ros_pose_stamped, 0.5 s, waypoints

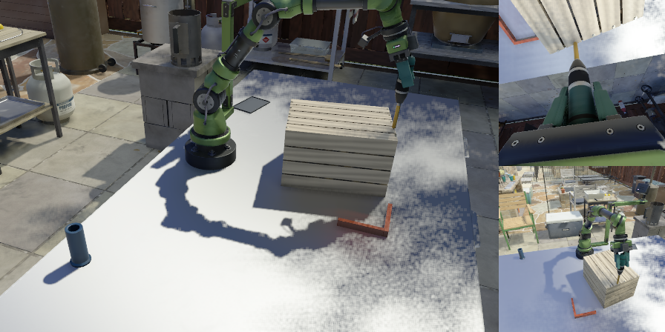R 563 56 341, 42 2 -91, -1 100 2, 39. Camera 542 -1176 745, -28 81 -51, 94 34 3
pose: {position: {x: 0.5628, y: 0.0559, z: 0.3407}, orientation: {x: -0.004, y: 0.976, z: 0.010, w: 0.217}}
gripper: {position: 0.0386}

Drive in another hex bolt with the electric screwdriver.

pose: {position: {x: 0.5625, y: 0.0558, z: 0.3324}, orientation: {x: -0.003, y: 0.977, z: 0.011, w: 0.213}}
gripper: {position: 0.0000}
